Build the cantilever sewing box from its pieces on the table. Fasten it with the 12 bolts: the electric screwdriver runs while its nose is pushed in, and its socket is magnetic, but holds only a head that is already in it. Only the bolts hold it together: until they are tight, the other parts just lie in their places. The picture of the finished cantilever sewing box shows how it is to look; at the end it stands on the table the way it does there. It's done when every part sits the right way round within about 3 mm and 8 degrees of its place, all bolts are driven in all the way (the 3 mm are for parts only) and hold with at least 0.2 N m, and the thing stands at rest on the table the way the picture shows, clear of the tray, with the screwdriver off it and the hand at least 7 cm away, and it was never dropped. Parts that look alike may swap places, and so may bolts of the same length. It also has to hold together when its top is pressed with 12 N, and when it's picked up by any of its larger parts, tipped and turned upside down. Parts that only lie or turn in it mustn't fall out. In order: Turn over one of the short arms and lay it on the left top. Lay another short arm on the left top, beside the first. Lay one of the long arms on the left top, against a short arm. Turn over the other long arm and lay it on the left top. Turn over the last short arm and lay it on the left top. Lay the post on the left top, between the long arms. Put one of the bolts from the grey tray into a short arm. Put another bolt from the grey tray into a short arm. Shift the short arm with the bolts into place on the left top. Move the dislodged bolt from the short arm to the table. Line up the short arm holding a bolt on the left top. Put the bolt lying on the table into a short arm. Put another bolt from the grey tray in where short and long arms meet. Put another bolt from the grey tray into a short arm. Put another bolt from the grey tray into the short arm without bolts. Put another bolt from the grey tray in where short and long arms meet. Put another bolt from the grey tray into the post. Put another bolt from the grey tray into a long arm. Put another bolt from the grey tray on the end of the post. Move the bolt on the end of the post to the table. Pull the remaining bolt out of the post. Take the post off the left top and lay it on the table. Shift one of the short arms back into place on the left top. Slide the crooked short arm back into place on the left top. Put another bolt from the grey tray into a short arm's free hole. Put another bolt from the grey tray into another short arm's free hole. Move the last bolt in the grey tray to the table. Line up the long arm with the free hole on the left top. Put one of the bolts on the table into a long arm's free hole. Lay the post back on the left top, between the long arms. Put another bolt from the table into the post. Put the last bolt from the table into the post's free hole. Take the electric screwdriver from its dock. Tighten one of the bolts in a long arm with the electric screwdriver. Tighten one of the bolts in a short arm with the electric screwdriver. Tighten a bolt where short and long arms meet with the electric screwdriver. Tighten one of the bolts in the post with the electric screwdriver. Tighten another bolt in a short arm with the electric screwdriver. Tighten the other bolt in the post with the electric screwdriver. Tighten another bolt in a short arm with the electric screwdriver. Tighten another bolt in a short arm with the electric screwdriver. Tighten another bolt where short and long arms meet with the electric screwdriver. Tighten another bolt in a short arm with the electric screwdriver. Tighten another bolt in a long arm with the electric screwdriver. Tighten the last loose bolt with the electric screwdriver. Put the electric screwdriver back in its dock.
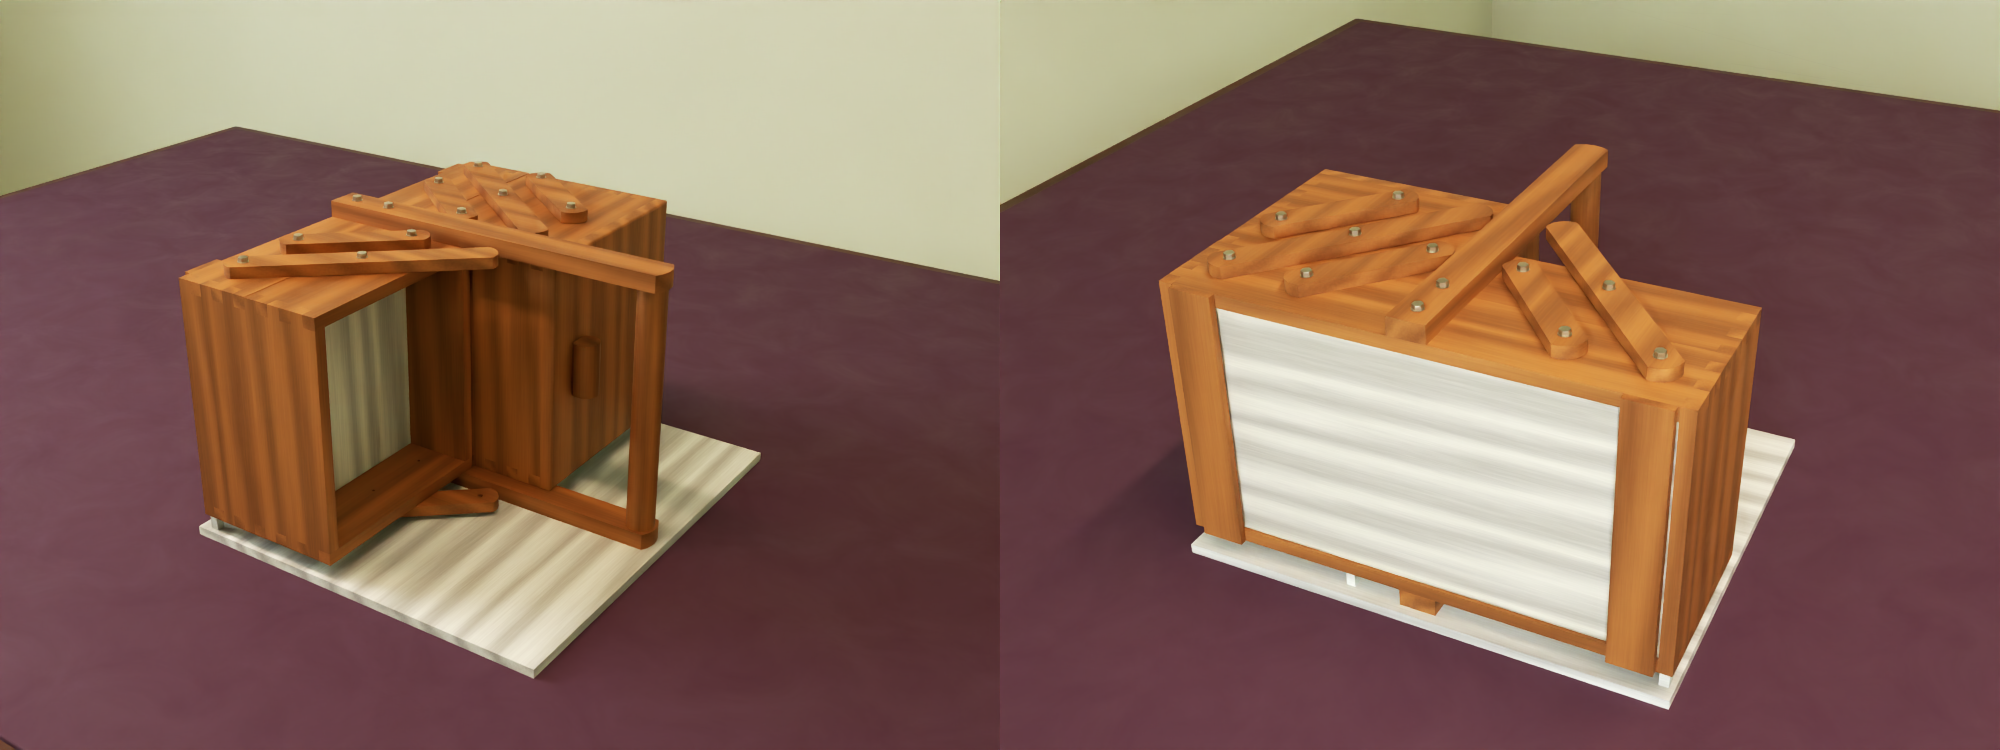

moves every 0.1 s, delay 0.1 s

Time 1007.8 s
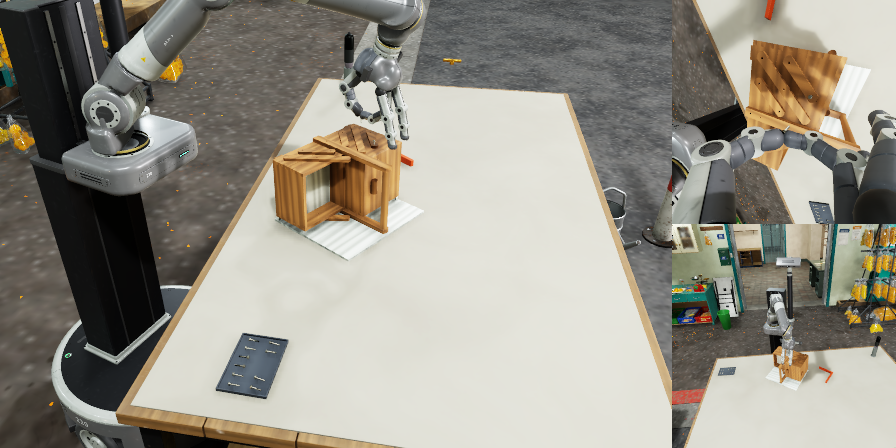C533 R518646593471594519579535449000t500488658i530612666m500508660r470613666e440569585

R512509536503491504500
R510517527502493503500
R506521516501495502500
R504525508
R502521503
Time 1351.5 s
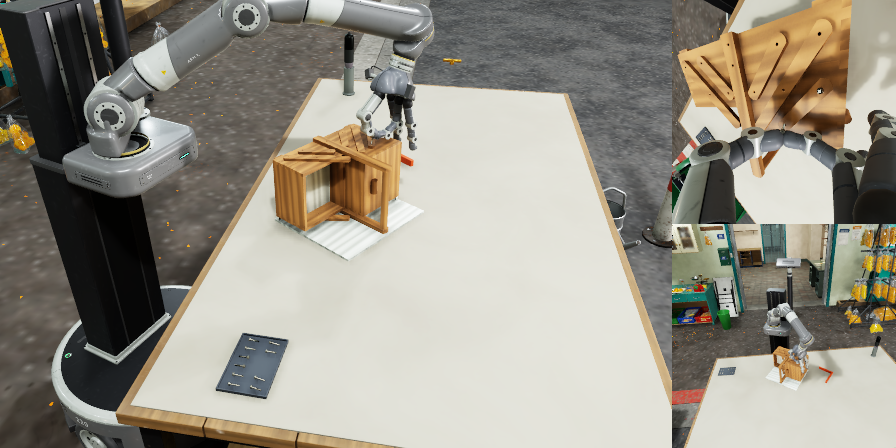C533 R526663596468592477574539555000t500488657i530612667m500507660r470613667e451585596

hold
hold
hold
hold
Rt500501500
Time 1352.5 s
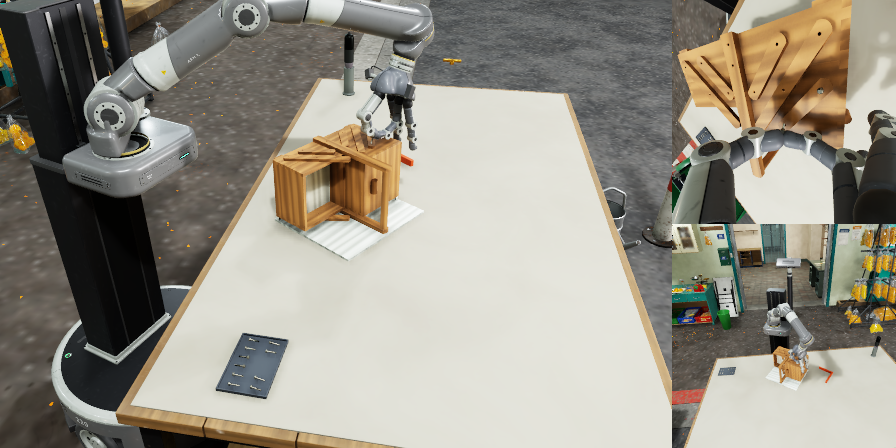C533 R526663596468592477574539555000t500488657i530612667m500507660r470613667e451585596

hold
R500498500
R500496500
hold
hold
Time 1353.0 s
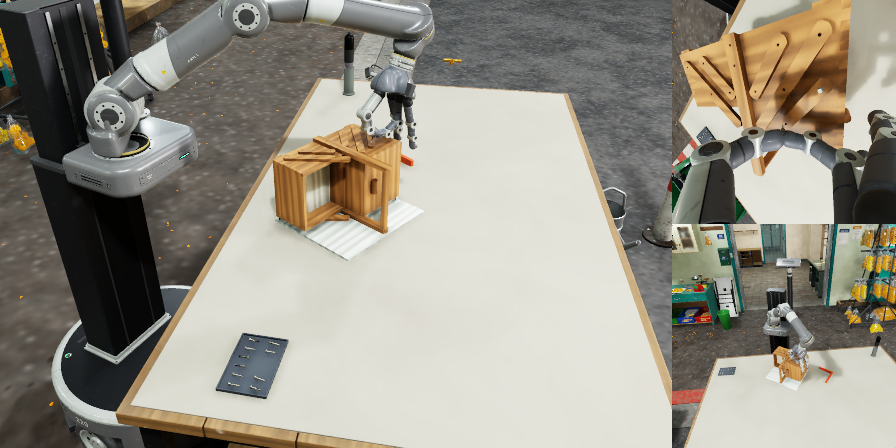C533 R526662596468592477574539555000t500488657i530612667m500507660r470613667e451585596

hold
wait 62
Rm500498499
hold
hold
hold
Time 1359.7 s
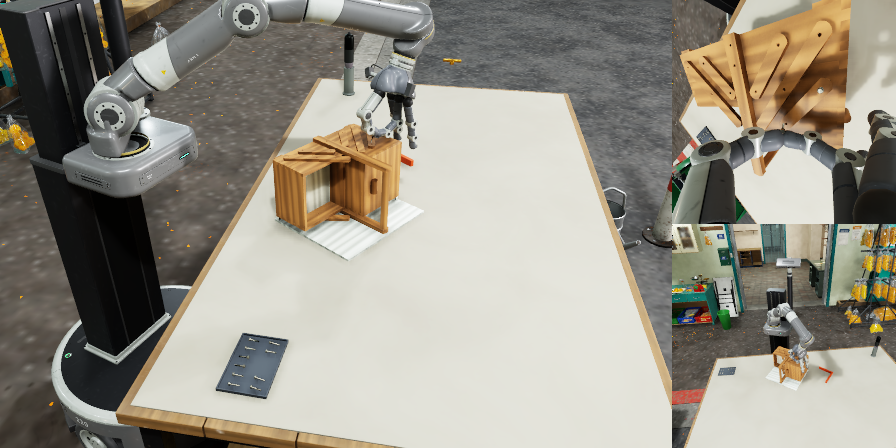C533 R526662596468592477574539555000t500488657i530612667m500507660r470613667e451585596

hold
hold
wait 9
R499499500
R500496500
R500492499
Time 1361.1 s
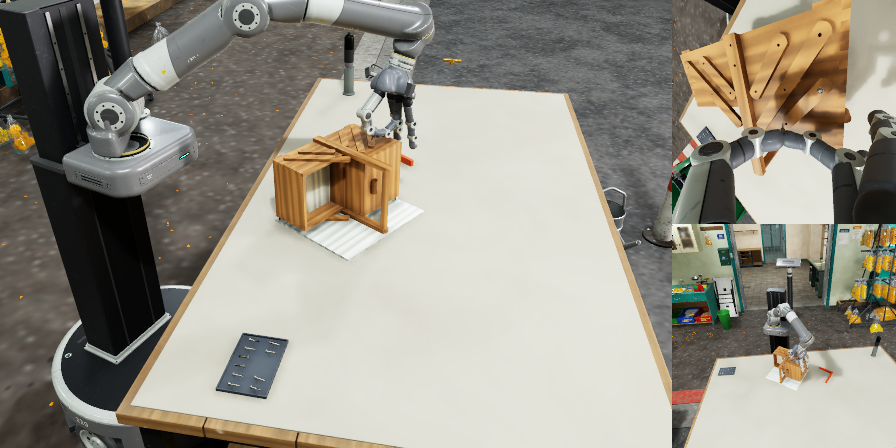C533 R526662596468592477574539555000t500488657i530612667m500507660r470613667e451585596

R500487499
R500479498
R500474494501501499500
R501475487501502498500
R503481477502503497500
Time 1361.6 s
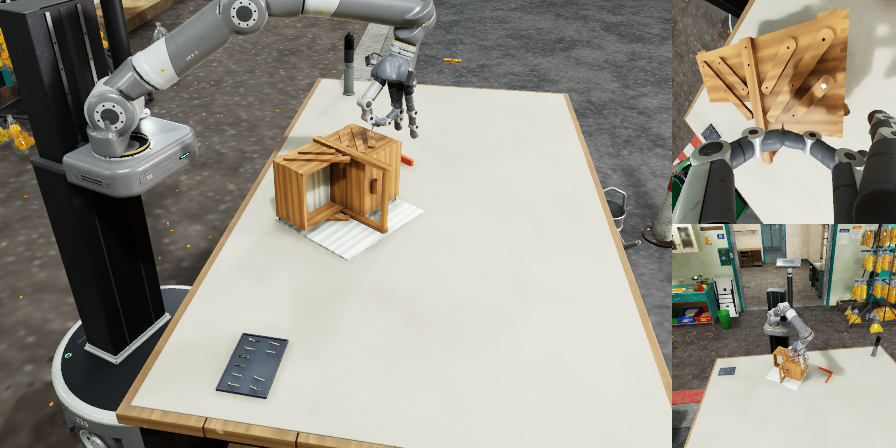C533 R526653594469592478574538555000t500488657i530612667m500507660r470613667e450583596

R505490468504504495500
R506497459505505494500
R507504453505506493500
R508508451505506492500
R508511451504505492500
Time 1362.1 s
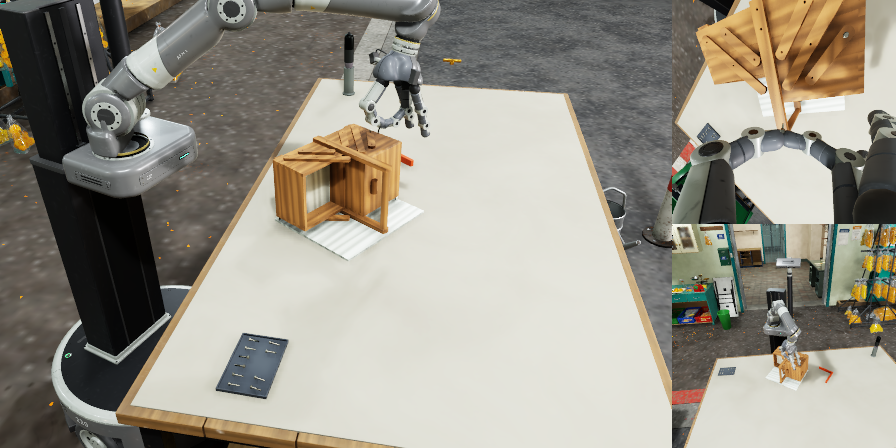C533 R529648575476596487582527550000t500488657i530612667m500507660r470613667e447578584

R507514453504505492500
R508519457504506492500
R507525460503505492500
R506531465503504493500
R505536469503503494500
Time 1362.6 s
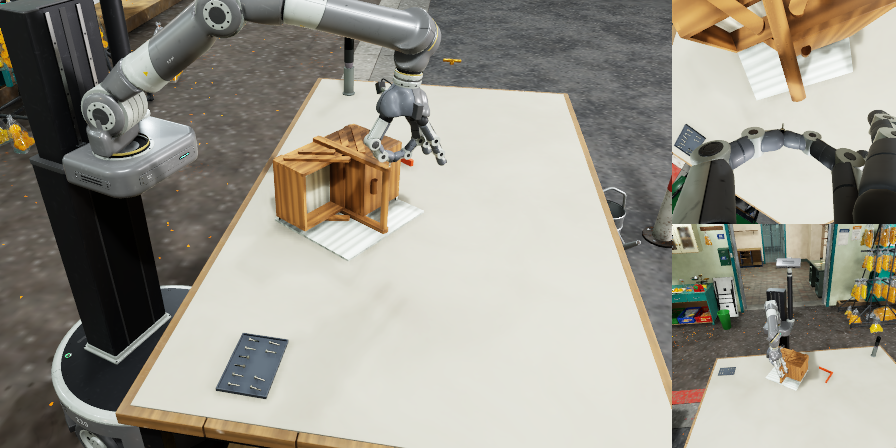C533 R534658550489599496590511543000t500488657i530612667m500507660r470613667e444578570

R505540471502503494500
R505542473502503494500
R506543475502503495500
R506544476501503495500
R505545476501503494500
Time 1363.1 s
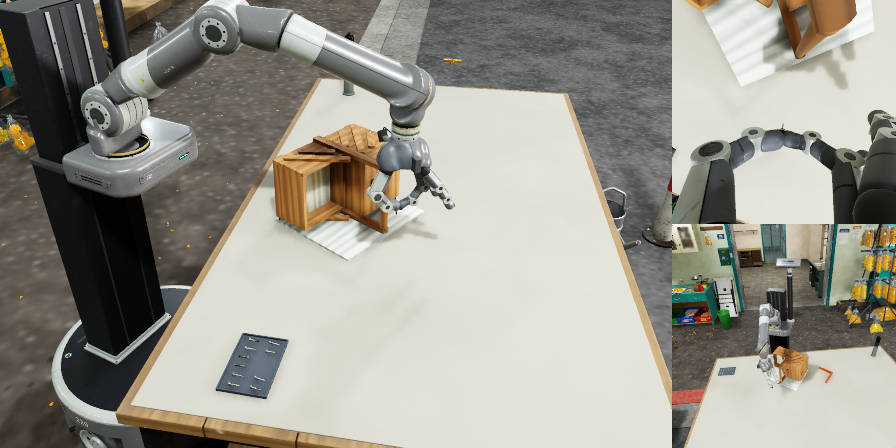C533 R537680534499600501593501537000t500488657i530612667m500507660r470613667e446584558

R503542477502503494500
R502538479501502495500
R502533484500502497500
R502526491500501498500
R502518495500500498500
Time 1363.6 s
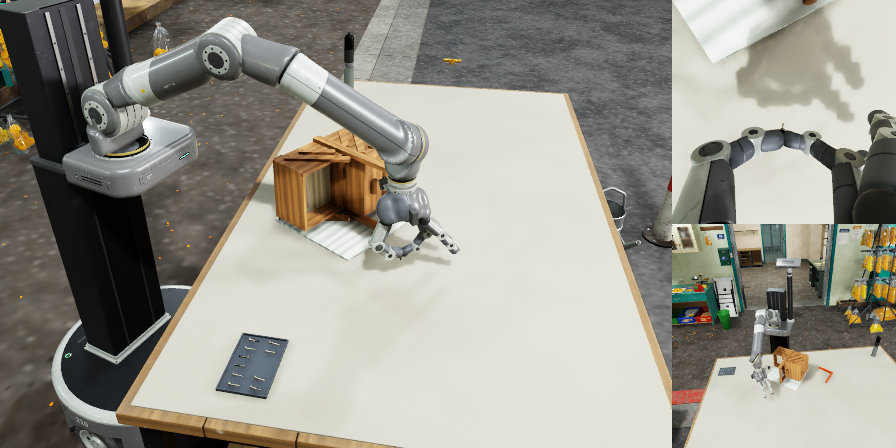C533 R539702522506600503595493532000t500488657i530612667m500507660r470613667e448594549

R500511498
R499506500
R500502500
hold
R500500500
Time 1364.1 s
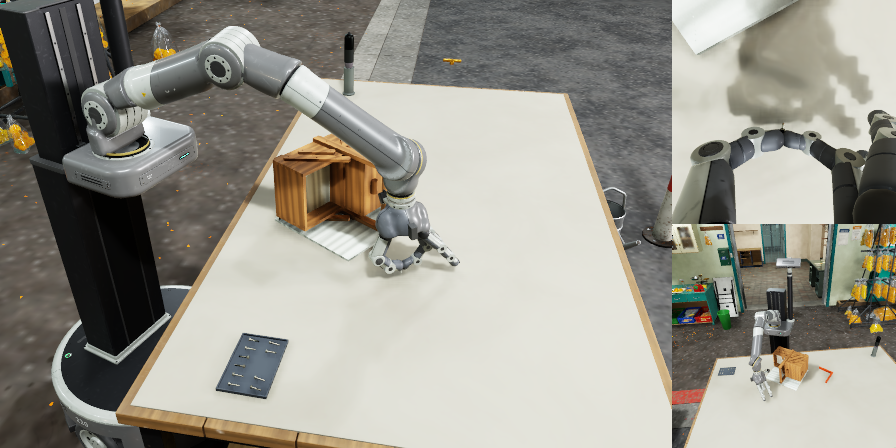C533 R539708521508600503594491532000t500488657i530612667m500507660r470613667e449597548

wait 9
R500501500
R499502500
R499502500
R500502500
R500502500
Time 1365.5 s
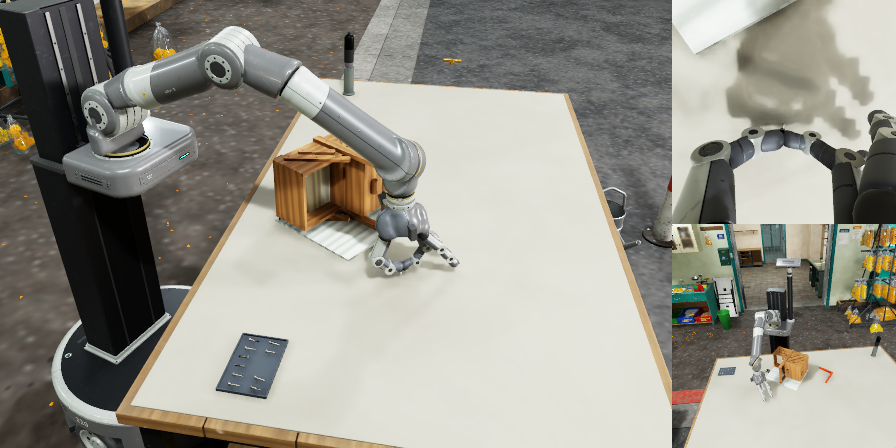C533 R539708521508600503594491532000t500488657i530612667m500507660r470613667e449597548

R500502500
hold
hold
hold
hold
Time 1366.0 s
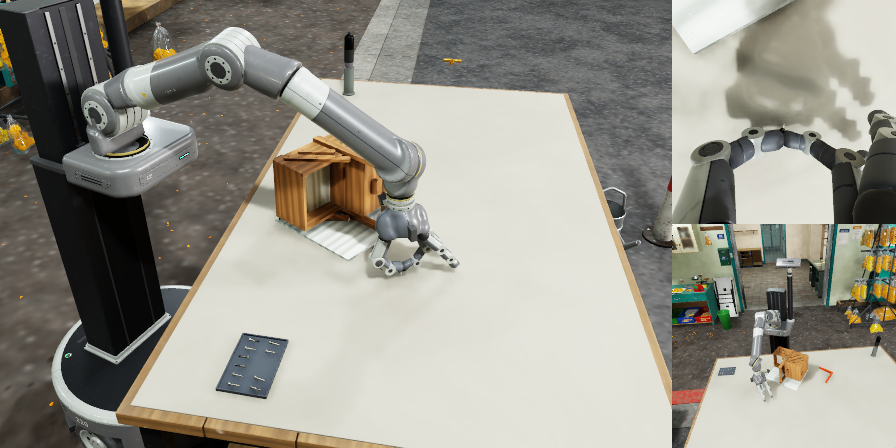C533 R539709521508600503594491532000t500489656i530612667m500507660r470613667e449597548

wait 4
Rm500499500
Rt500499500m500501500
Rt500497500m500503500
Rt500496500m500504500
Rt500494501i500501499m500506500r500501499
Rt500490502i500506495m500508500r500506495
Rt500490502i500509493r500509493
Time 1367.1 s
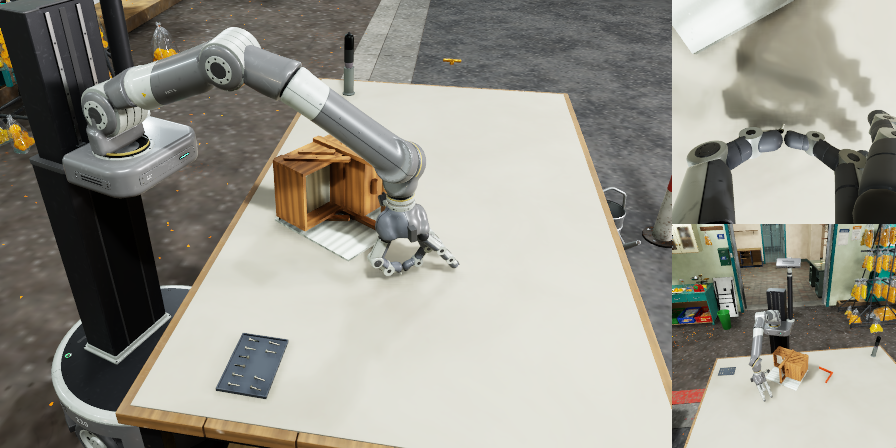C533 R539709521508600503594491532003t500485656i530613666m500511660r470613666e449598548

Rt500490502i500509493r500509493
Rt500493502i500506495r500506495
Rt500501501i500504497r500504497
R501500498t500504500i500503498
R501501496
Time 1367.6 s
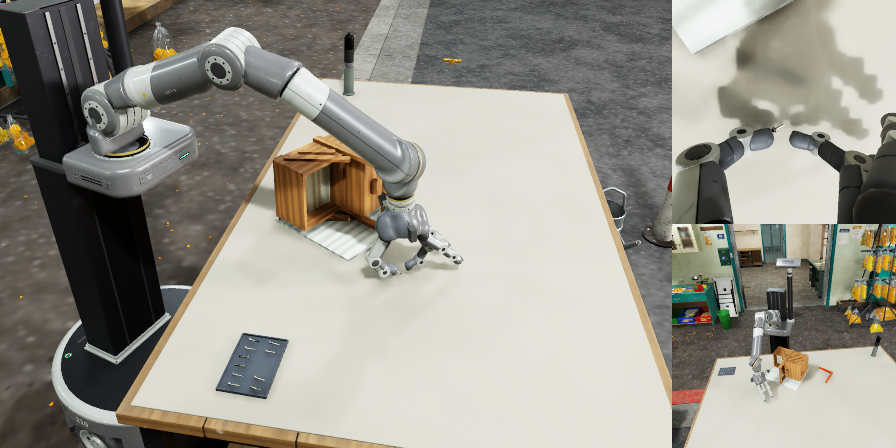C533 R539709521508600503594491532018t500476658i530623658m500517660r470624658e449598548

R501502495
R502502495t500502500
R501503496
R501503496
R501502496
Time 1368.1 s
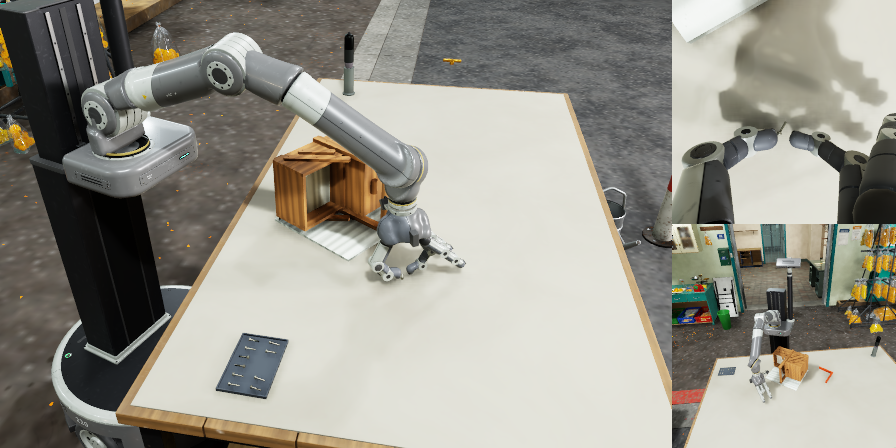C533 R540710518508600503594491532014t500480658i530625657m500517660r470624657e450600547

hold
R500500499
hold
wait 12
R500497500
R500494500
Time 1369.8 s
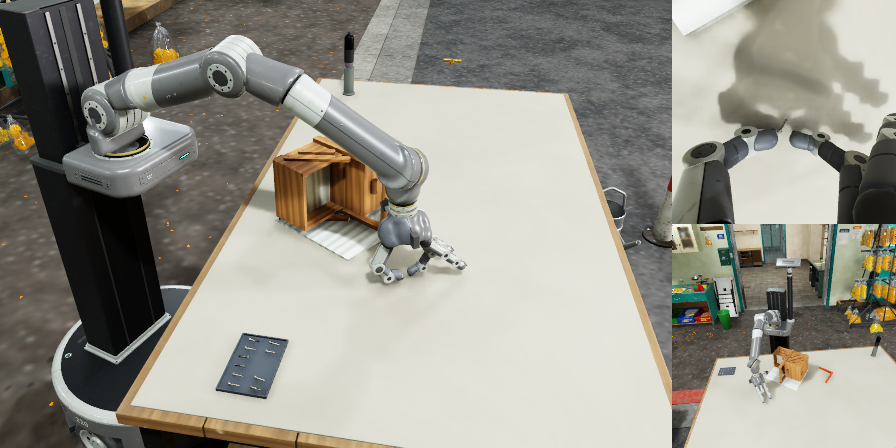C533 R540711517508600503594491532013t500480658i530624657m500517660r470624657e450601546

R500490500500500501500
R500487499500500503500t500501500
R501484498499500504500t500501499i500499501m500498499r500498502
R502485498498500504500i500497503r500496503
R502489499498500504500t500501499i500495504r500495504
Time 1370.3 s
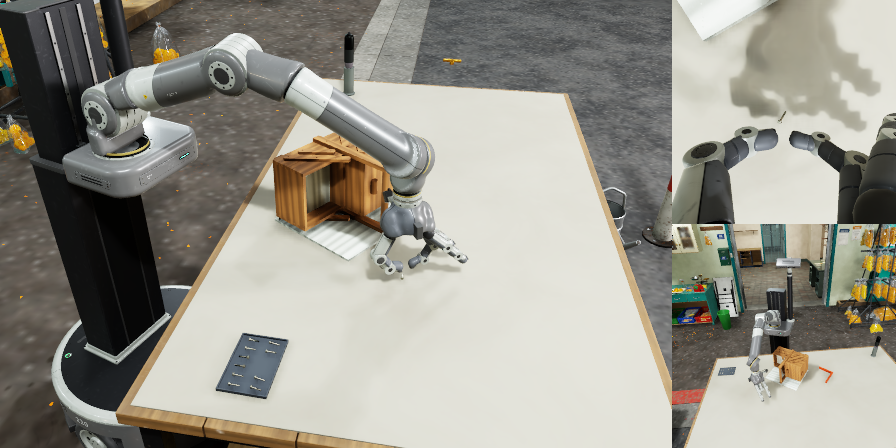C533 R540704517504600502595496532012t500481658i530624658m500516659r470624658e450600548

R501494499499500503500m500499500r500496503
R500497498t500501500i500497503r500494505
R500499499500500501500i500495504m500499500r500494505
Ri500495504
Rt500501500i500497502m500499500r500498501
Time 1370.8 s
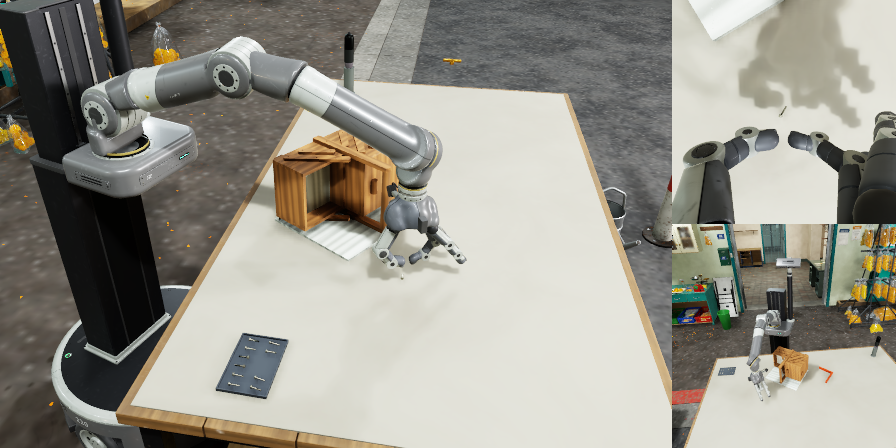C533 R541701516500600501595500532010t500482657i530617663m500515659r470615665e452603549

Ri500498501
Rt500501500i500499501m500499500
Ri500498501r500499500
Rt500501500r500499501
Ri500499500m500499500
Rt500501500
Ri500501500
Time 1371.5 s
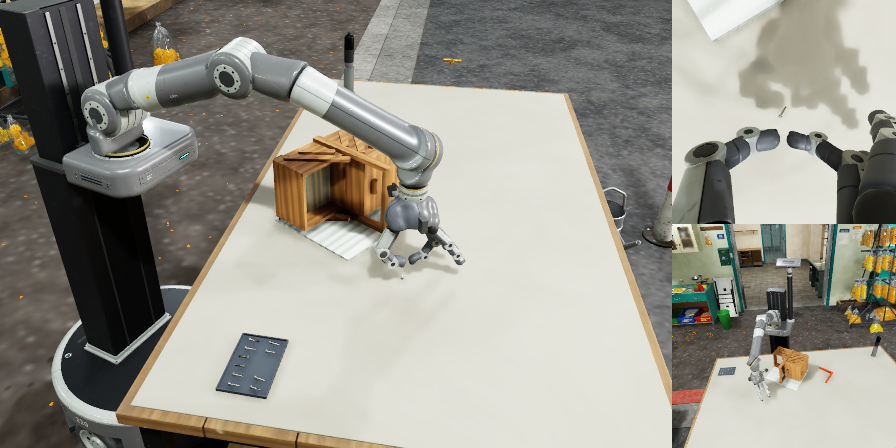C533 R541701516500600501595500532007t500483657i530613666m500513659r470613666e452603549

hold
Rt500501499i500499501m500499500
hold
Rt500501500i500500499
Rt500501500i500500499
Rt500500501i500512490m500501501r500512491
Rt500500501
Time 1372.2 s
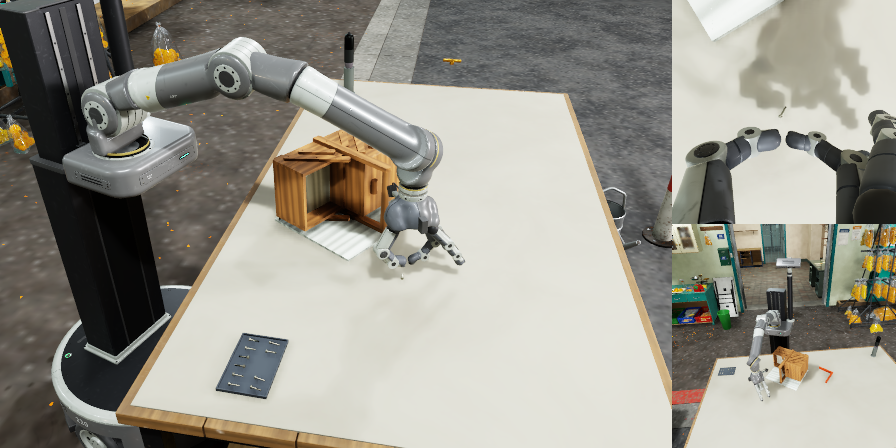C533 R541701516500600501595500532005t500484657i530613666m500512659r470613666e452603549

hold
Ri500504497m500501501
Rr500503497
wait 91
R500499500
R500496500
R499492501t500496500m500504500
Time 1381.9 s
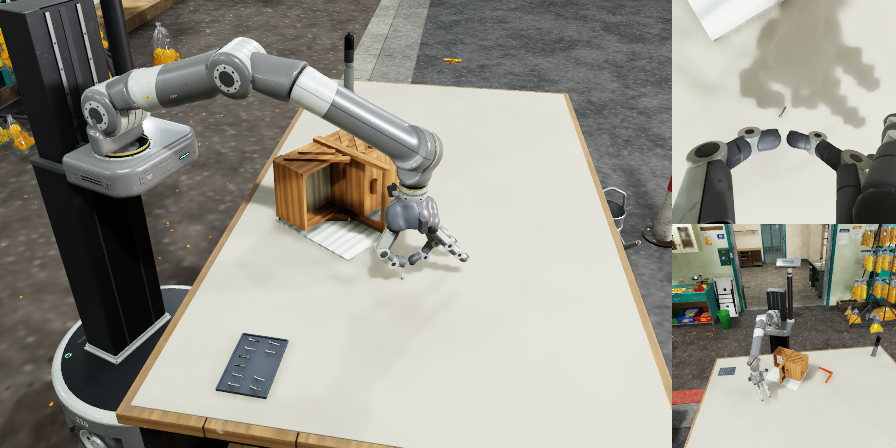C533 R541701516500600501595500532006t500484658i530625657m500513660r470622659e452603549

R498486506500501500500t500495500m500506500
R498480512500502501500m500505500
R497473519499502501500
R495469526500502501500
R494465530500503501500
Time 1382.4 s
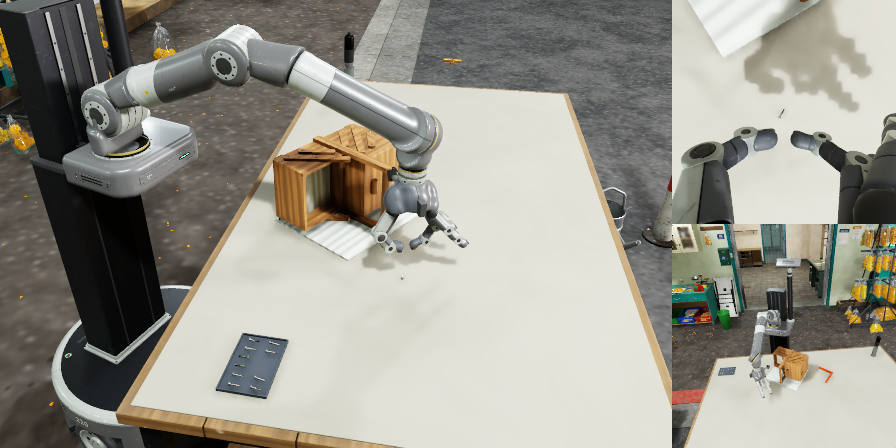C533 R540692521499600500595500530016t500480658i530625657m500518660r470622659e450595553

R494463533500504502500
R494463534500504503500
R494463534500503502500
R493464534500503502500
R491465535500504502500
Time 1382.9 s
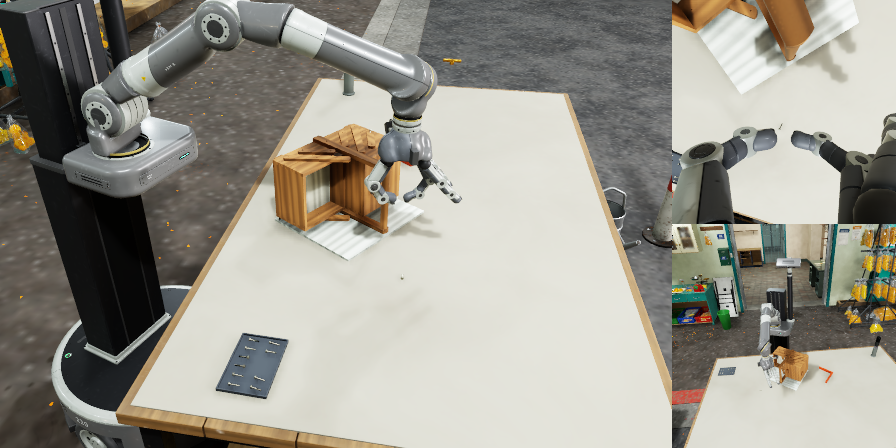C533 R537672540497600500597502524016t500479658i530625657m500519660r470622659e445581563

R491471538500504503500
R492477540500504503500
R492484543500504503500
R491488546500505503500
R490490548500505503500
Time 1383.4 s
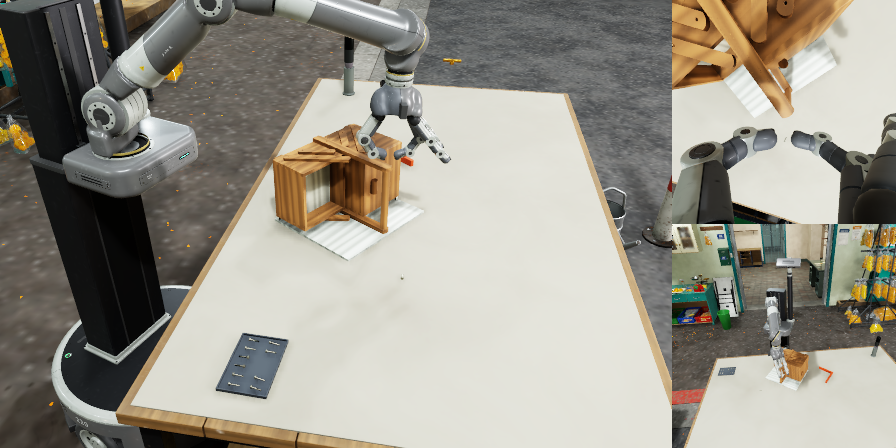C533 R532657561494600500599506516016t500479658i530625657m500519660r470622659e439572574

R491492548500505502500
R491493548500505502500
R491495548500505503500
R492500543500504503500
R492506537500504502500
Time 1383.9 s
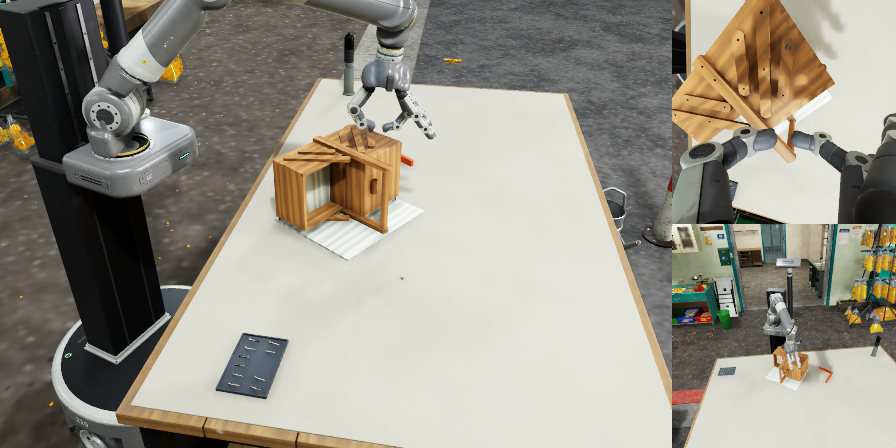C533 R527653588490599500599510506016t500479658i530625657m500519660r470622659e437567586

R494511527500503501500
R497513518501502501500
R500516508
R500516502
R500511501
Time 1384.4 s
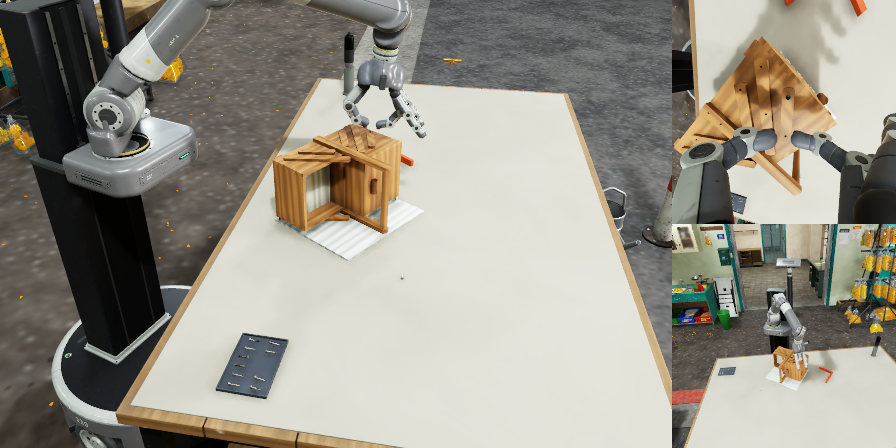C533 R525659602487599500599513501016t500479658i530625657m500519660r470622659e438568590

R500506500
R500504499
hold
R500500500
hold
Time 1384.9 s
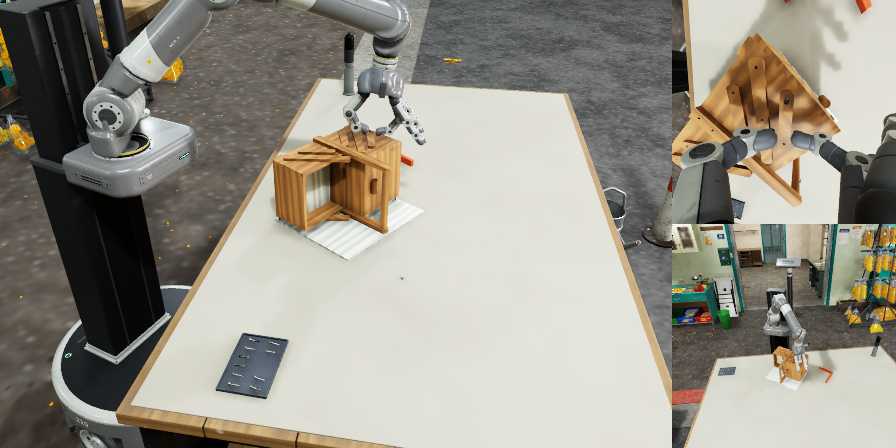C533 R525663602487599501599513501016t500479658i530625657m500519660r470622659e438569590

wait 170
Rt500501500m500499500
R500502504
R500504510
R500505514
R499504513
R499503510
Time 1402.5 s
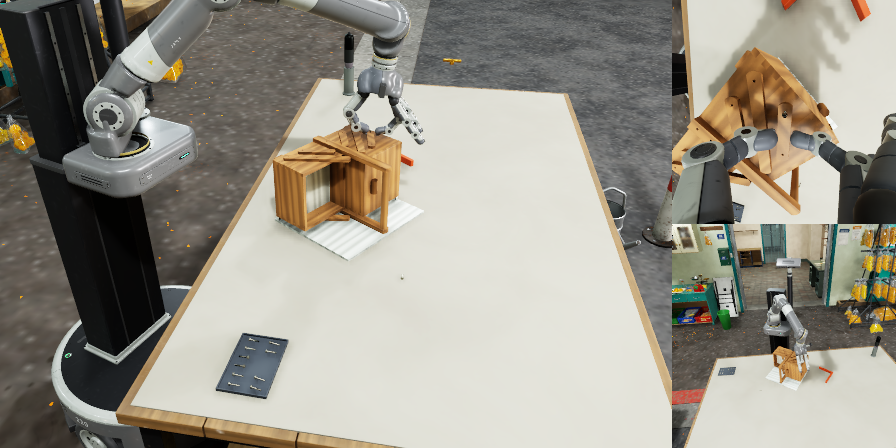C533 R525665606487599501599513501015t500480658i530625657m500518660r470622659e439570592

R500503508
R500502505
R500500502
hold
hold
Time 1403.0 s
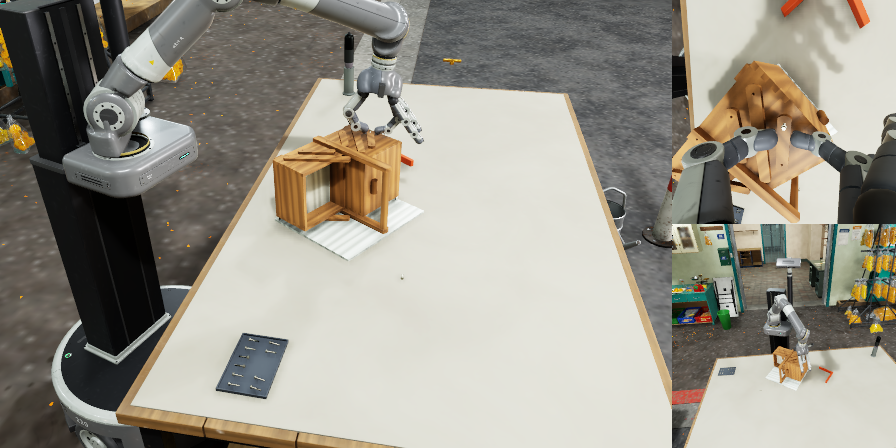C533 R525666609487599501599513501015t500480658i530625657m500518660r470622659e439570593

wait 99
R500501500
R500504500
R500505500
R500505500m500499500r500503497
R499503500t500505500m500495500
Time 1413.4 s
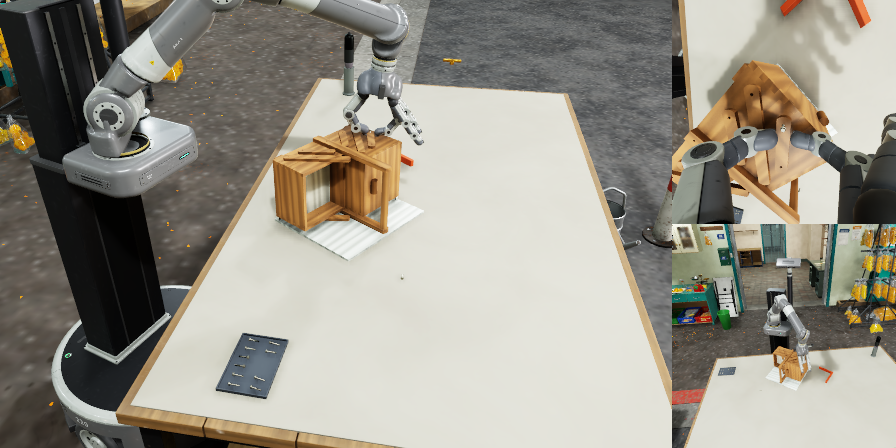C533 R525667609487599501599513501015t500480658i530625657m500518660r470622659e440571593

hold
Rt500499500m500498500r500503497
R500501500t500500499i500498502m500498498r500502498
Ri500494505r500499500
Rt500502499i500493506m500497498r500499501
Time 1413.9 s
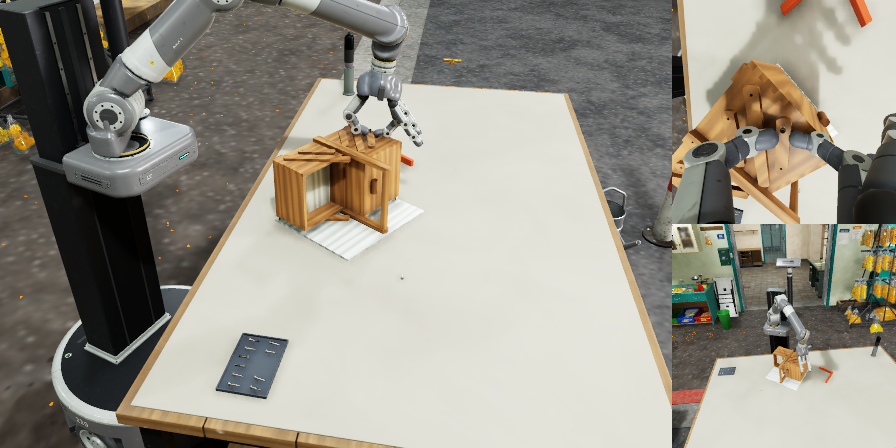C533 R525668609487599501599513501012t500481658i530624657m500516660r470621660e440571593

Ri500493506m500497499r500499501
Ri500494505
hold
Ri500498501
Rr500499500
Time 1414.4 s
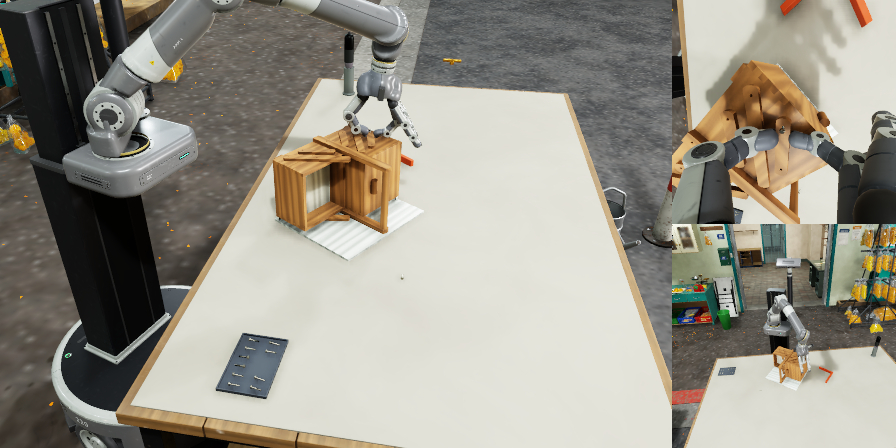C533 R525668610487599501599513501012t500481658i530615665m500516660r470619662e440571593

Ri500499500
Ri500499501
Rr500496503
hold
hold
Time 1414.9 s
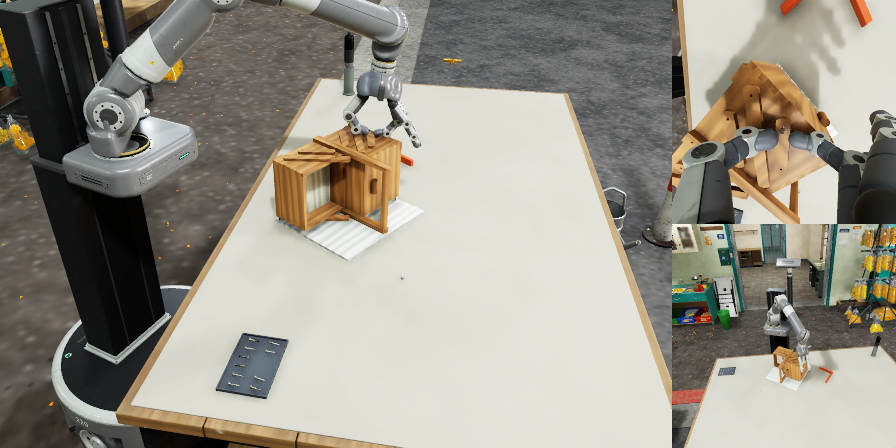C533 R525668610487599501599513501012t500481658i530614666m500516660r470617663e440571593

hold
hold
hold
hold
hold
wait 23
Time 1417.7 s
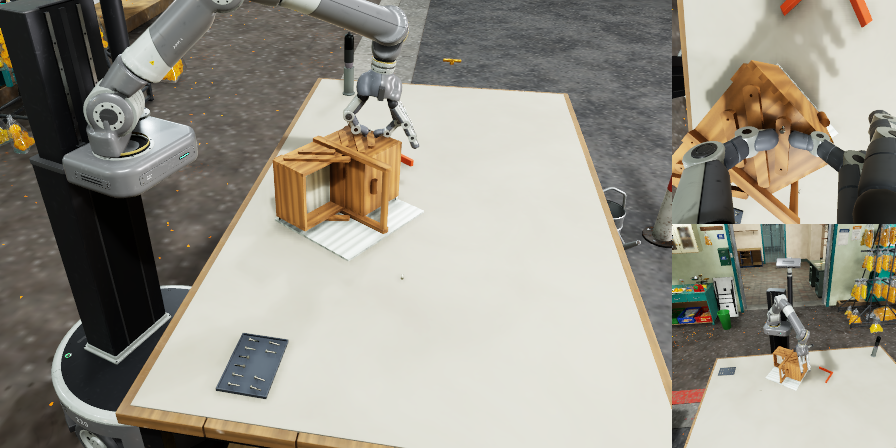C533 R525668610487599501599513501012t500481658i530613666m500516660r470613666e440571593

hold
hold
hold
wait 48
R500500500500499500500
R500500500500497500500
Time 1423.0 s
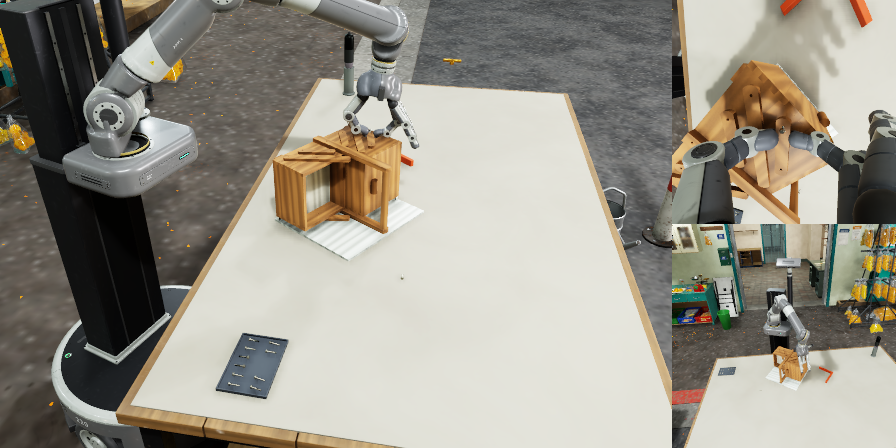C533 R525668610487599501599513501012t500481658i530613666m500516660r470613666e440571593

R500500500500496500500
R500500500500496500500
R500501500500497500500
R500501500500497500500
R500500500500497500500
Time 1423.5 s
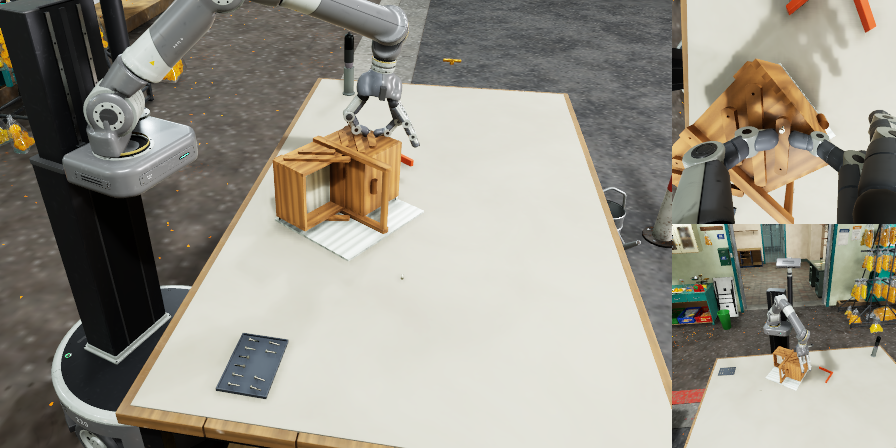C533 R525668610487599500599513507011t500481658i530613666m500516660r470613666e440571593

hold
R500501500
hold
hold
hold
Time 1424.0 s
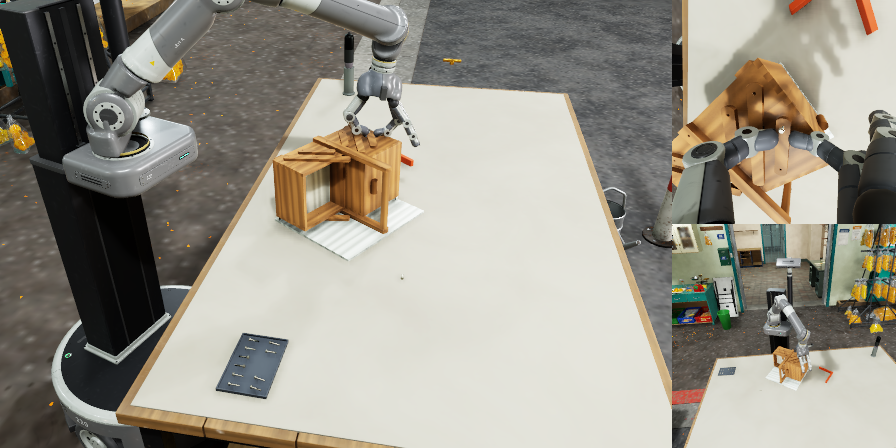C533 R525668610487599500599513510011t500481658i530613666m500516660r470613666e440571593

hold
hold
hold
hold
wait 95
R500500501500499500500
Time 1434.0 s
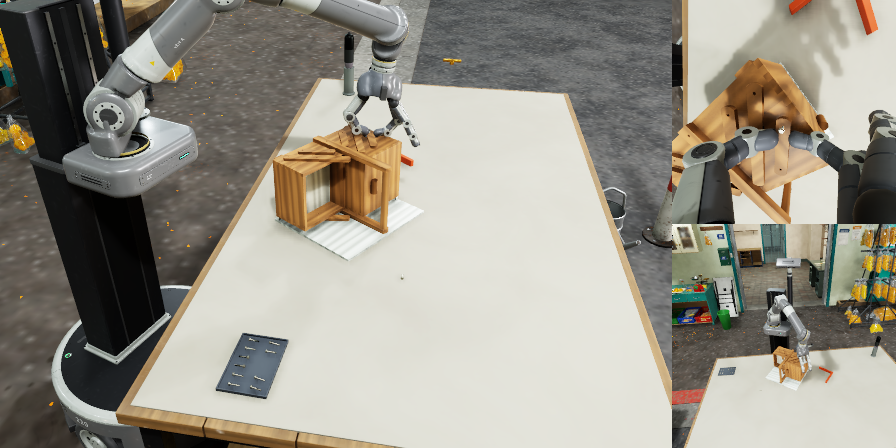C533 R525668610487599500599513510011t500481658i530613666m500516660r470613666e440571593

hold
hold
hold
hold
hold
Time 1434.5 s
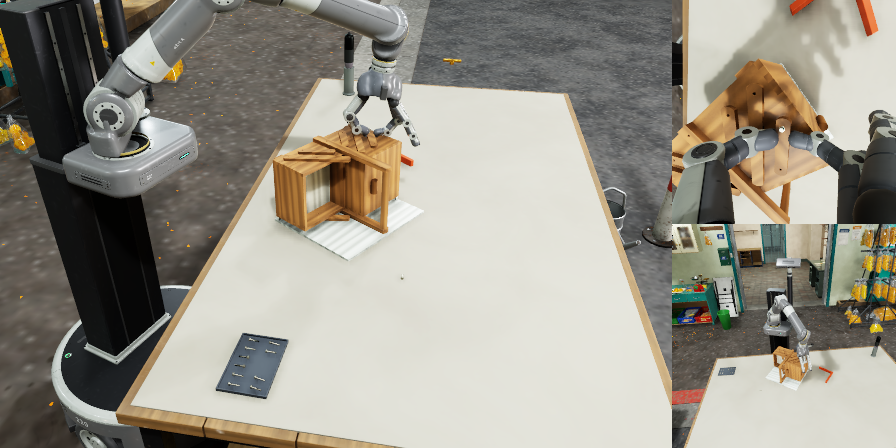C533 R525668610487599500599513511011t500481658i530613666m500516660r470613666e440571593

hold
hold
hold
hold
hold
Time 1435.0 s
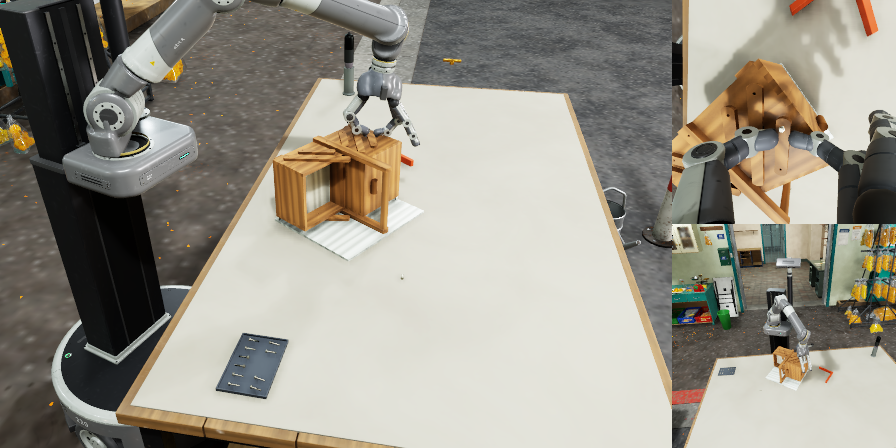C533 R525668610487599500599513511011t500481658i530613666m500516660r470613666e440571593

hold
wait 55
Rt500503499
hold
hold
hold
